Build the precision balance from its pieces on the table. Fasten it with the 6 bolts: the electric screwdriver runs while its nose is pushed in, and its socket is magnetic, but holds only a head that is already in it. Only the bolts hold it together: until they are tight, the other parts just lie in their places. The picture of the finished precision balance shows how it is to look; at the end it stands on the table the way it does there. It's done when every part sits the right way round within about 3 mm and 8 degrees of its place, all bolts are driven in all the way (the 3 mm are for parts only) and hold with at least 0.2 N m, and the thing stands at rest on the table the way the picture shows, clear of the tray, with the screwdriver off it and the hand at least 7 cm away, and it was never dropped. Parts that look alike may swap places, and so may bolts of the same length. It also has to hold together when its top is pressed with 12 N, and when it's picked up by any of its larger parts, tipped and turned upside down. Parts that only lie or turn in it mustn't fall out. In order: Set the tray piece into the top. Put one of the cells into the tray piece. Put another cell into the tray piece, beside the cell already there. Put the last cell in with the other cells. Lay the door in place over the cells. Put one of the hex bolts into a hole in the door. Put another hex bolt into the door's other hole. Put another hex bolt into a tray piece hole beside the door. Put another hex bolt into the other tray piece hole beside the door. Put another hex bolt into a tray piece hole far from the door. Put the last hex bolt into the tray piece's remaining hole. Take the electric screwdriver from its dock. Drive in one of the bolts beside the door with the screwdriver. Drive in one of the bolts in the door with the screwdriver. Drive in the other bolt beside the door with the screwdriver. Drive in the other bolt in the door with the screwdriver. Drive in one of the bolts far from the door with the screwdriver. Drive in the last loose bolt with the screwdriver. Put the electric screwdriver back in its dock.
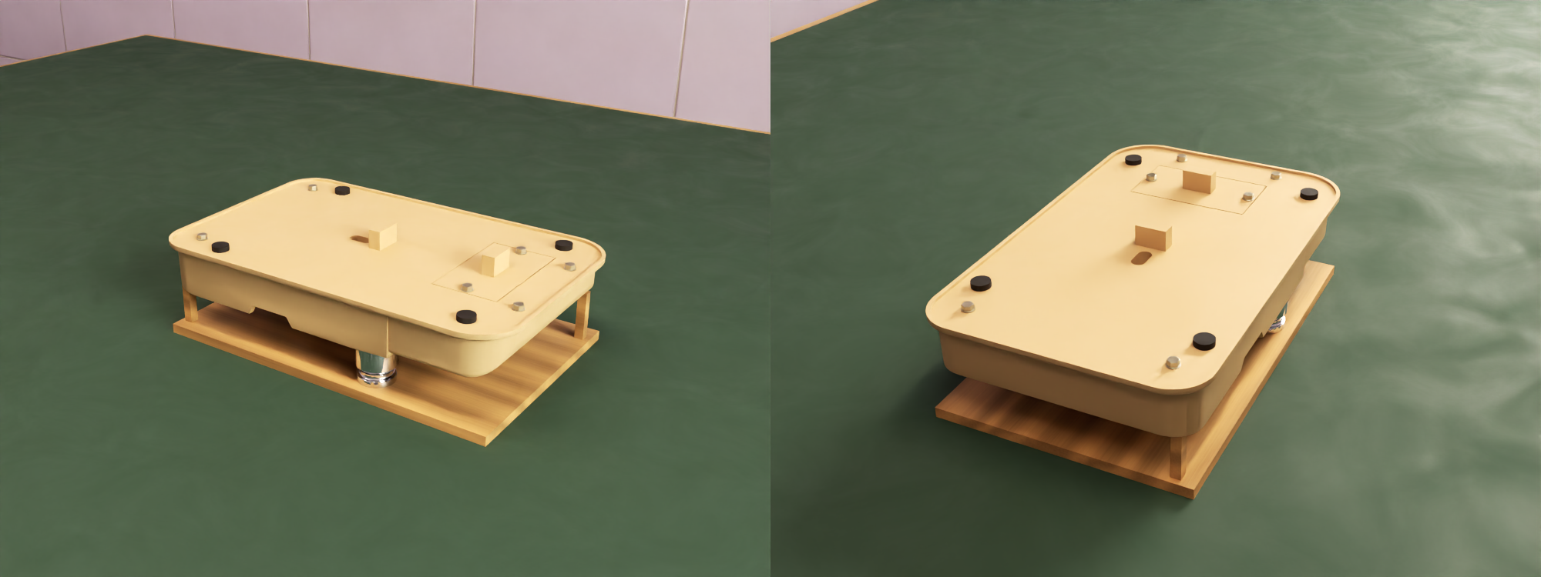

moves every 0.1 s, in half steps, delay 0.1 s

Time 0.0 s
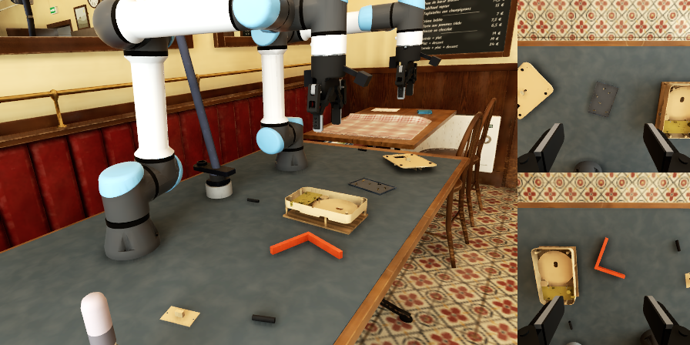C518 R537540452499600500439499421085 L619538544500600500439500421085

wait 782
R498500497500500500460 L501500502500500500460
R493500491501500502460 L505504509500498500460
R483500481501500502460 L510508520500494500460
R469502466502498503473 L518514534498490501471
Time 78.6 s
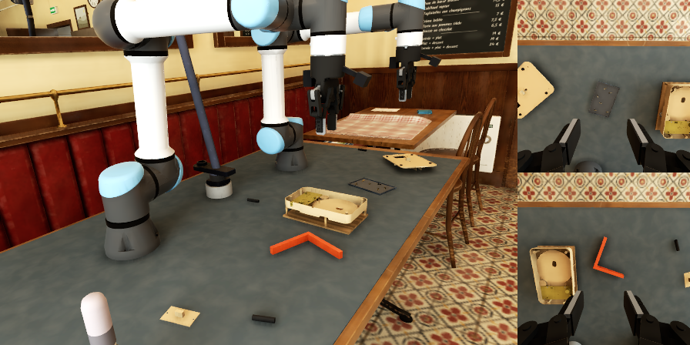C518 R536540451498600500439499421039 L619539546500600500440500420043

R456504450504496505500 L526518550498484501500
R445508436505498506500 L529526564498480501500
R438506429506498508500 L532528571500478500500
R434506425505496509500 L536528576500478500500
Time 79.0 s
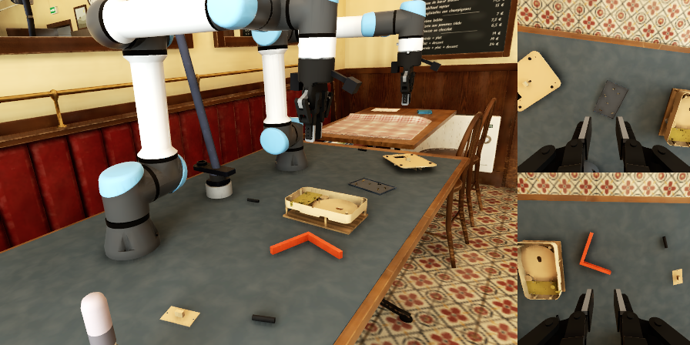C518 R526541439495600504440500420024 L625543557499600499451499413029

R435504426505496509500 L536526576498478501500
R435504426505496509500 L539526576497476500500
R436508423505496509500 L542526577500476500500
R436508421505498509500 L542526577500476500500
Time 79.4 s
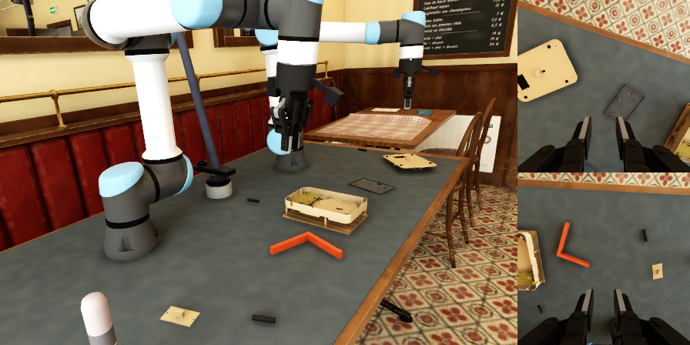C518 R511542423489599508443500418024 L633549574499600497467496406029

R434506422505498509500 L539530576500476500500
R436506423505496509500 L538530579500476500500
R438506429503496510500 L537530577500478500500
R448506439502498509500 L537530575499478498500
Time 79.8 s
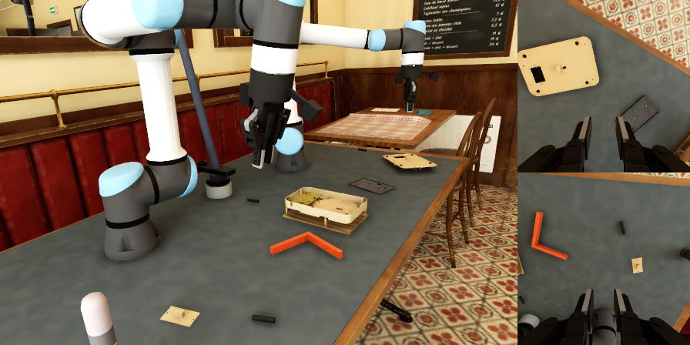C518 R497544406483598512445501417024 L642556591498600496484495401029

R459504451503498508500 L535528571499478498500
R474502470 L531520560500482500500
R484500482500498503500 L525516549500486500500
L517512532502492499500
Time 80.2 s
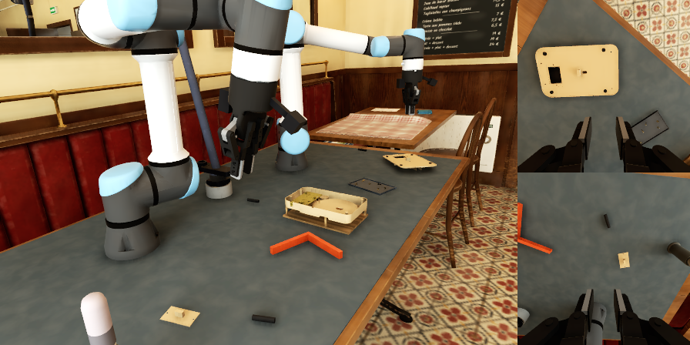C518 R489544397479597514446500416024 L649561606499600494499494400029

R500500497 L509508518502496499500
hold
R500500500 L501500502
hold
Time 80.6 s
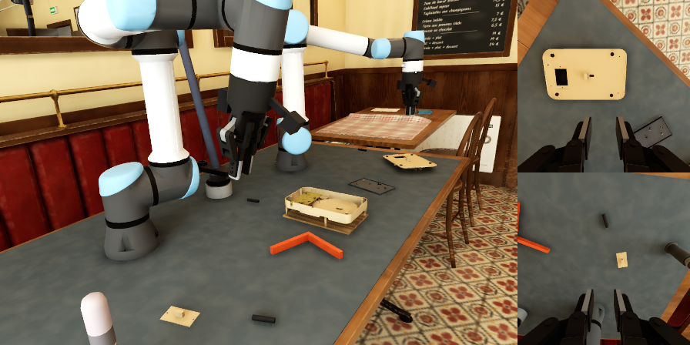C518 R489544397479597513446500416024 L651562609500600494502494400029

hold
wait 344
L501504502
L502512503
L503526508
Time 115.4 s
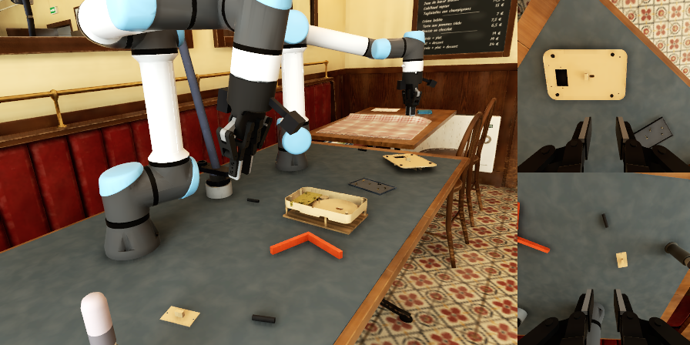C518 R489544397479597513446500416024 L651563610500600494502494400029

L505538514
L506554518
L507568519
L510578523
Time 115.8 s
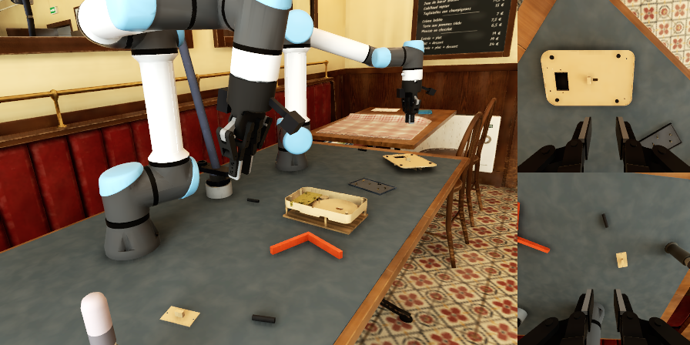C518 R489544397479597513446500416024 L652573613499600494502494400029

L513580523
L513578523
L512572521
L508562517
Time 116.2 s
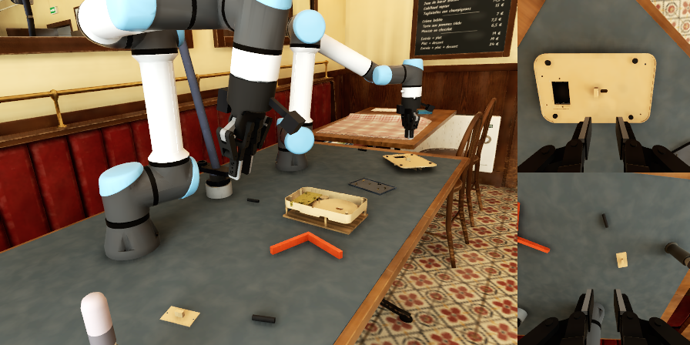C518 R489544397479597513446500416024 L655590618499600494502494400029

L503554510
L502540506
L501528502
L502512499
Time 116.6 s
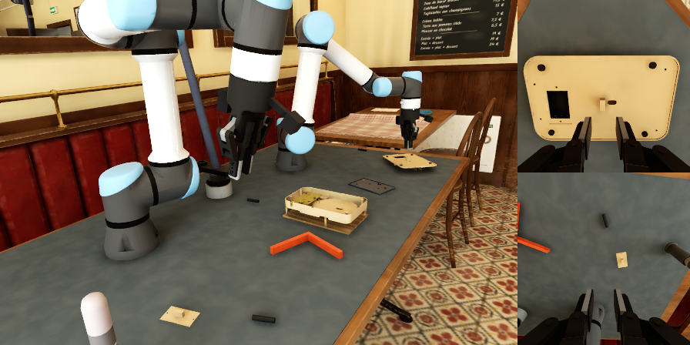C518 R489544397479597513446500416024 L656601620499600494502494400029

L500504500
hold
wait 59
L500504500
L502510499
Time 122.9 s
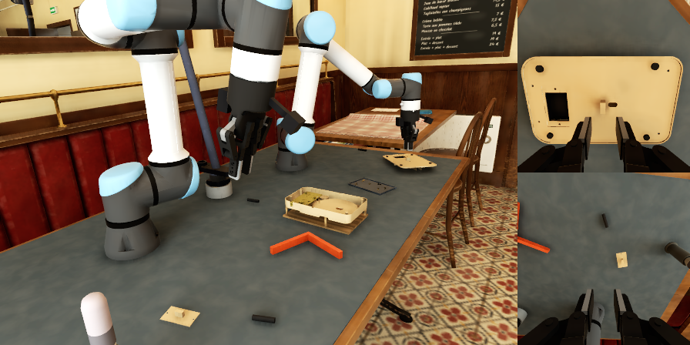C518 R489544397479597513446500416024 L656602620500600494502494400029

L502520499500498500500
L500532497
L502536499
L502532499
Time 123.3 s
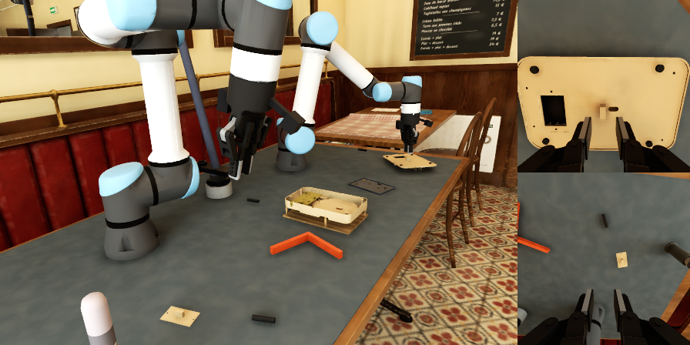C518 R489544397479597513446500416024 L656606620500600494503494400029

L500526500
L500520500
L500514500
L500508500
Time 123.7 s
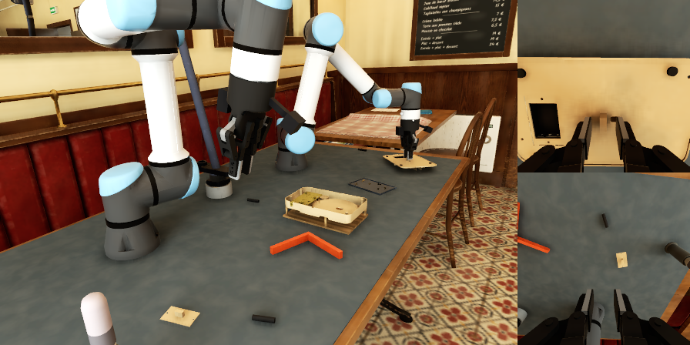C518 R489544397479597513446500416024 L657612619500600494503494400029

L500502500499500498471
hold
hold
hold
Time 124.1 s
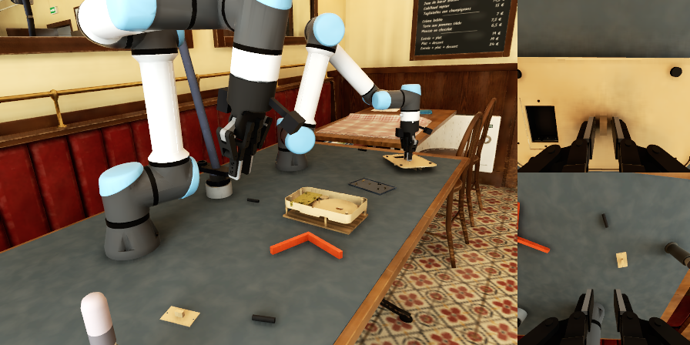C518 R489544397479597513446500416024 L656613619500600494503494400007

hold
hold
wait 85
L500494500
L500486500
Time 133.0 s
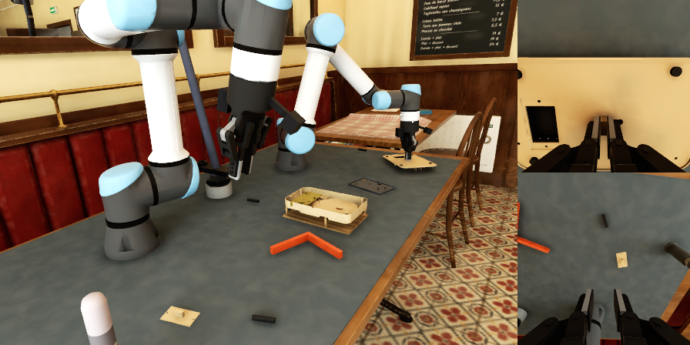C518 R489544397479597513446500416024 L656613619500600494503494400007

L498472497
L494458492
L480456480501496502500
L461466462501490502500
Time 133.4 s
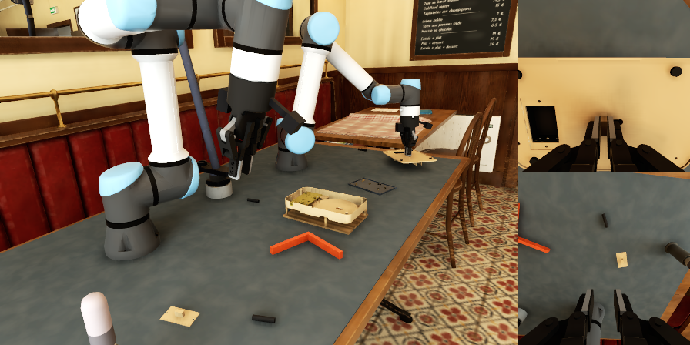C518 R489544397479597513446500416024 L655606618501600494503494400007

L446478446501488502500
L439486438500486500500
L434490435500484500500
L436494433501484502500
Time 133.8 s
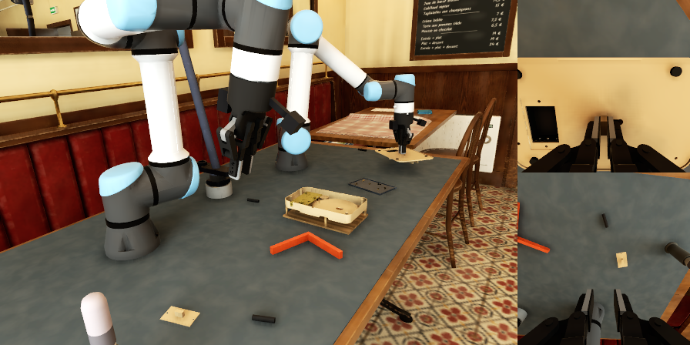C518 R489544397479597513446500416024 L643602606501600495513495401007

L436494431501486502500
L436494431500486500500
L436492431500484500500
L435492429500484503500
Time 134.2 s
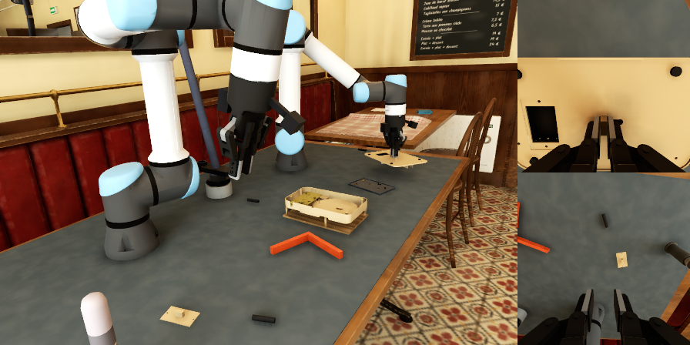C518 R489544397479597513446500416024 L629601591502600496525496403007

L436494431500484503500
L435492432500484500500
L433492433500486500500
L433492433498486501500
